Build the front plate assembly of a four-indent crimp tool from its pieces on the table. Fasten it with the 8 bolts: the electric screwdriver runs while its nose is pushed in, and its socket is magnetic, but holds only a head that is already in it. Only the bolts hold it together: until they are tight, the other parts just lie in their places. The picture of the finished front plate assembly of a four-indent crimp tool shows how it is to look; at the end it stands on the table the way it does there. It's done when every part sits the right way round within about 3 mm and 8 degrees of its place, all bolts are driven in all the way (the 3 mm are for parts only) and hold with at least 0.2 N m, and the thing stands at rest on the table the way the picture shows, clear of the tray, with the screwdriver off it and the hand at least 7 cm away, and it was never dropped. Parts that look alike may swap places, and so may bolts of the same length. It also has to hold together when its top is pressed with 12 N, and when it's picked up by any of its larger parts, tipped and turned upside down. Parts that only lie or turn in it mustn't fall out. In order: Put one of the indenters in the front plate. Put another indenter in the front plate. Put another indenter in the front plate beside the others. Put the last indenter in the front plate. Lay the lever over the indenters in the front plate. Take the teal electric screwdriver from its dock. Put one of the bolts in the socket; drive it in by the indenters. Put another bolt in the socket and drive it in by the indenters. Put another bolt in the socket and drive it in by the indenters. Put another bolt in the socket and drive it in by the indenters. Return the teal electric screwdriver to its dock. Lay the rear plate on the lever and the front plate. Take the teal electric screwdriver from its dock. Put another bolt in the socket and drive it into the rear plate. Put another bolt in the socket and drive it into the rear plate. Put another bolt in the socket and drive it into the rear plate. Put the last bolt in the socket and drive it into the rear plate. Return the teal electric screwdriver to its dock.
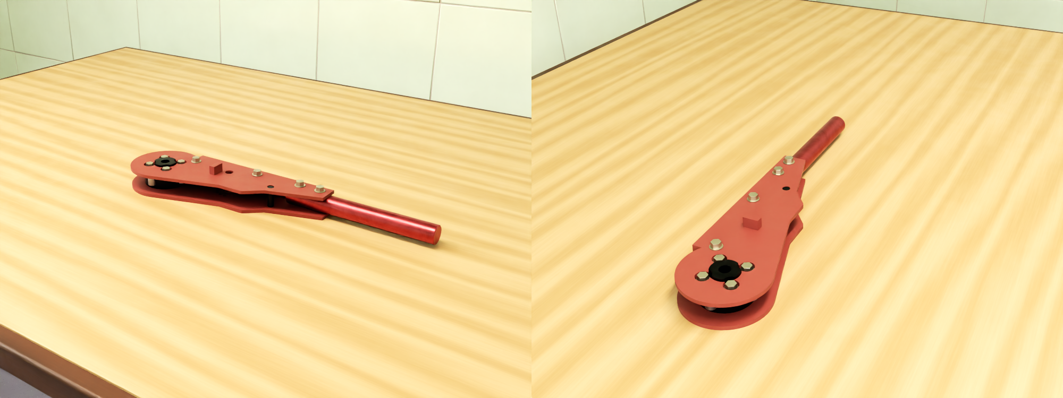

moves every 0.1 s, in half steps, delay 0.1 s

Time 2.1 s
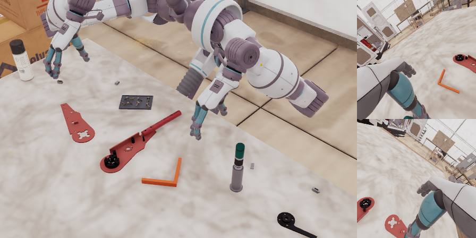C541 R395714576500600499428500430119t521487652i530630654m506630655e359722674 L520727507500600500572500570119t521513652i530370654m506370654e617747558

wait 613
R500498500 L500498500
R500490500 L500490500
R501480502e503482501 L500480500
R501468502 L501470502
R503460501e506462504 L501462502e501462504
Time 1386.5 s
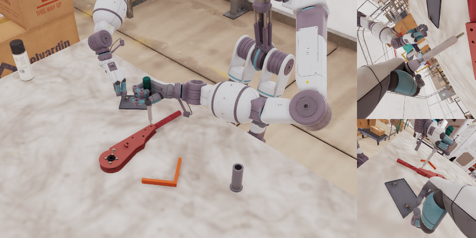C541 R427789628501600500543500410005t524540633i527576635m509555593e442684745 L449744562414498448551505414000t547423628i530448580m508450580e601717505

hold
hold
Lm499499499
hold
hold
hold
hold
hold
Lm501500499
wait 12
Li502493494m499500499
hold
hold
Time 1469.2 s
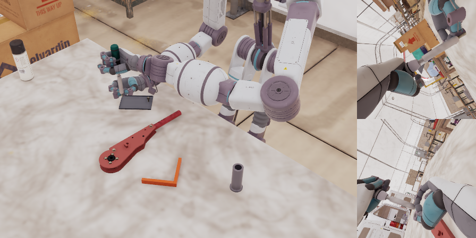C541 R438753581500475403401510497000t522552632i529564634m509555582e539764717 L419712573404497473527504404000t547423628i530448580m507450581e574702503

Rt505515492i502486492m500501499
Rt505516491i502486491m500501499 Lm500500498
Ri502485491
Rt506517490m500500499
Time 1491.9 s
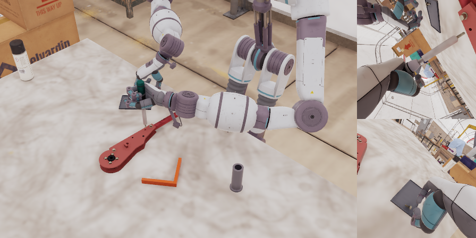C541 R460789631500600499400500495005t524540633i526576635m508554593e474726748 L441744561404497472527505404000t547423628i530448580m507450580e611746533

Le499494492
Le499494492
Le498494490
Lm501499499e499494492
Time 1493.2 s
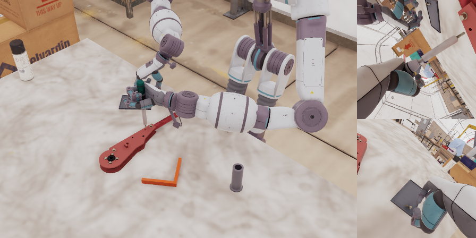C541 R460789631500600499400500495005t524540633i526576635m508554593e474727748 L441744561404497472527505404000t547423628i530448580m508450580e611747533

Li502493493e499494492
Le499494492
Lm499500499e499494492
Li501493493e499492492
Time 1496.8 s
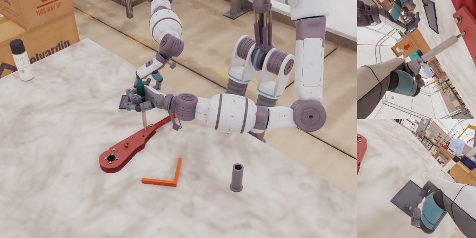C541 R460789631500600499400500495005t524540633i526576635m508554593e474726748 L440747561404497472527505404000t547423628i530448580m508450581e611749537

L500500500e499494492
hold
hold
L498502501m500499499
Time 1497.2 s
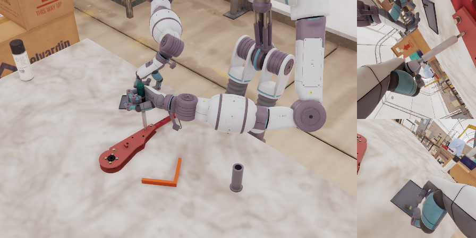C541 R460789631500600499400500495005t524540633i526576635m508554593e474726748 L440748561404497472527505404000t547423628i530448580m508450580e612749538

hold
L500502500
L500502500
L500504500m499500498
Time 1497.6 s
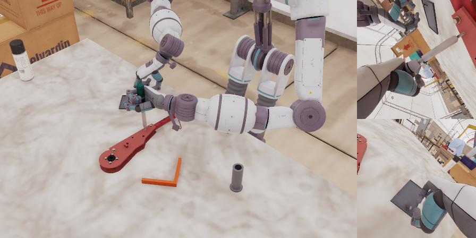C541 R460789631500600499400500495005t524540633i526576635m508554593e474726748 L440748561404497472527505404000t547423628i530448580m508450580e611750538

L500506500
L501506497
L502508499
L500506500
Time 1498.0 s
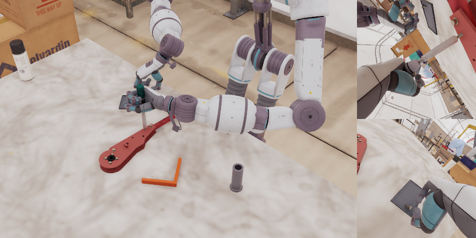C541 R460789631500600499400500495005t524540633i526576635m508554593e474726748 L440749561404497472527505404000t547423628i530448580m507450580e612751540

L500506500
L500504500m501499499
hold
L500502500
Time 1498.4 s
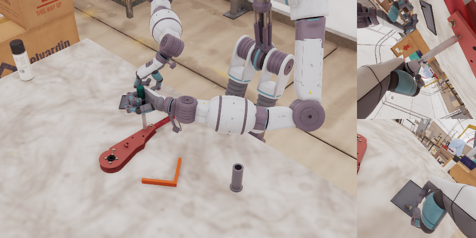C541 R460789631500600499400500495005t524540633i526576635m508554593e474726748 L440750561404497472527505404000t547423628i530448580m508450580e612752541

L500502500
Li502493493
L500502500
hold
hold
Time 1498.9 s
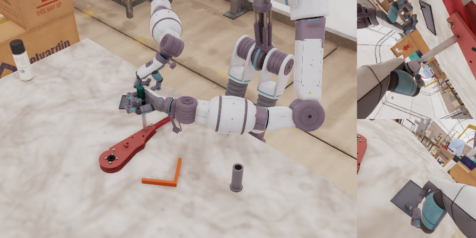C541 R460789631500600499400500495005t524540633i526576635m508554593e474726748 L440751561404497472527505404000t548423628i531448580m508450580e612752541

hold
Li501493494m500499500
hold
hold
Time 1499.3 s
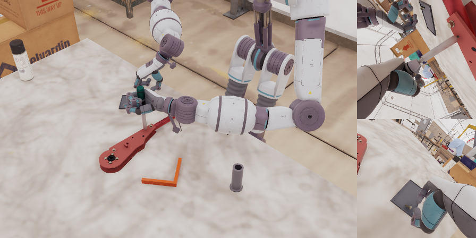C541 R460789631500600499400500495005t524540633i526576635m508554593e474726748 L440751561404498472527505404000t548423628i531448580m508450580e612751541

Li500493493
L502502499501500502500m499500499
L502506499499500503500
L500506500499500503500
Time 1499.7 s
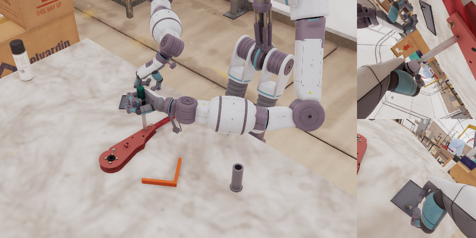C541 R460789631500600499400500495005t524540633i526576635m508554593e474726748 L440751561404497473527506404000t547423628i530448580m507450580e612752542

L499506498
L499508498
L499508498
L500506500497500503500m501499499
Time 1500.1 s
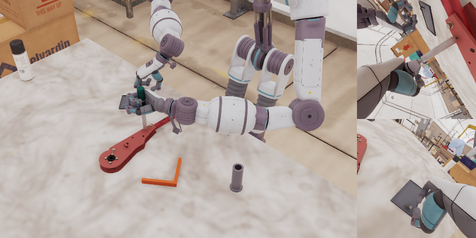C541 R460789631500600499400500495005t524540633i526576635m508554593e474726748 L440752561404497472527506404000t547423628i530448580m507450580e612753543

L500506500
hold
hold
hold
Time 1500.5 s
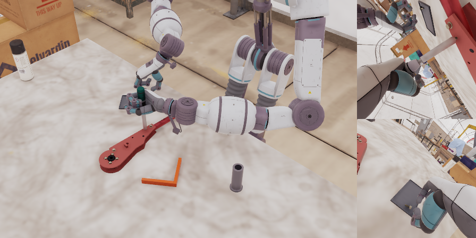C541 R460789631500600499400500495005t524540633i526576635m508554593e474726748 L440752561404497472527506404000t547423628i530448580m508450580e612753543

L500506500
Li502493493
L498508501
hold
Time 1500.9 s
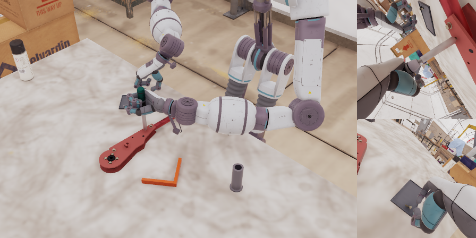C541 R460789631500600499400500495005t524540633i526576635m508554593e474726748 L440752561404497472528506404000t547423628i530448580m508450580e612753544

hold
Lm500500498
Li501493493
hold
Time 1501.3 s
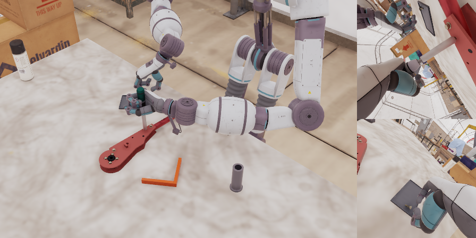C541 R460789631500600499400500495005t524540633i526576635m508554593e474727748 L440753561404497472527505404000t547423628i530448580m508450580e612753543

hold
L500506500
hold
hold
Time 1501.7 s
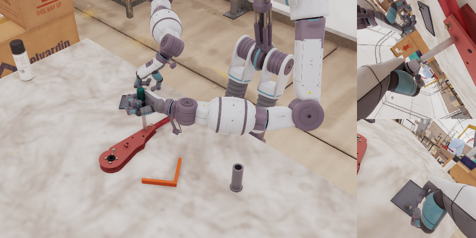C541 R460789631500600499400500495005t524540633i526576635m508554593e474726748 L440753561404497472527505404000t547423628i530448580m508450580e612753544

L499506503m499499499
hold
Li500493493
L500506500
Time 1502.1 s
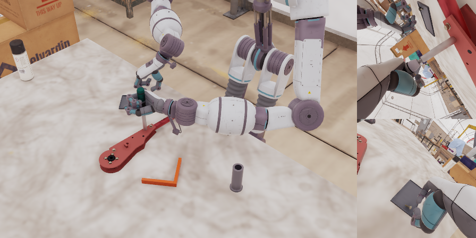C541 R460789631500600499400500495005t524540633i526576635m508554593e474726748 L440753561404497472527505404000t547423628i530448580m507450580e612753544

hold
L500506500m501499499
hold
hold
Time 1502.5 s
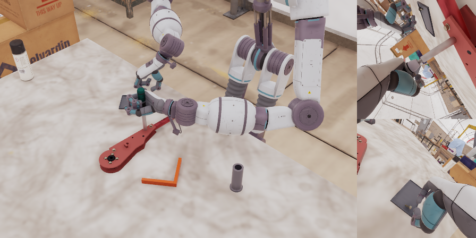C541 R460789631500600499400500495005t524540633i526576635m508554593e474726748 L440753561404497472528506404000t547423628i529448580m508450580e612754545

Li502493494
L497506499
hold
L500506500m500500499
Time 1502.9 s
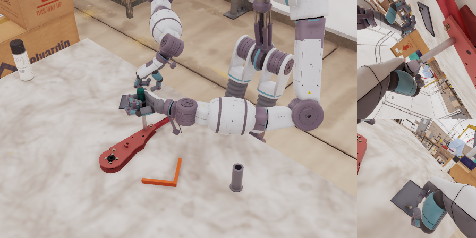C541 R460789631500600499400500495005t524540633i526576635m508554593e474726748 L440754561404497472527506404000t547423628i530448580m508450580e612754545

hold
hold
hold
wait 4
L500504500
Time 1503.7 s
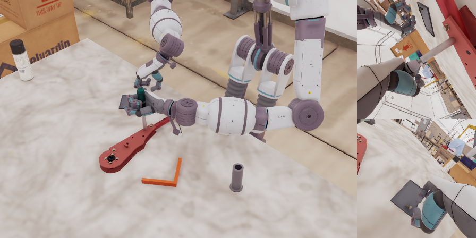C541 R460789631500600499400500495005t524540633i526576635m508554593e474726748 L440754561404497472527505404000t547423628i530448580m508450580e612754544

L500500500499500503500
L500498500i501493493
L497496499498500501500
L498498501
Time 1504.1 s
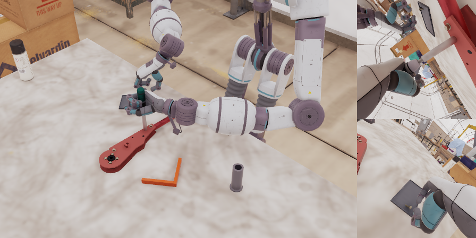C541 R460789631500600499400500495005t524540633i526576635m508554593e474727748 L440753561404498472527505404000t547423628i530448580m508450580e612752542

L500498500499500503500
L501502502
L500506500499500503500
L500508500499500503500
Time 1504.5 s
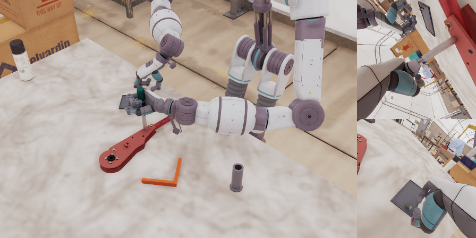C541 R460789631500600499400500495005t524540633i526576635m508554593e474727748 L440753561404498472527505404000t547423628i530448580m508450580e612753543

L500510500499500503500
hold
L499508498
hold
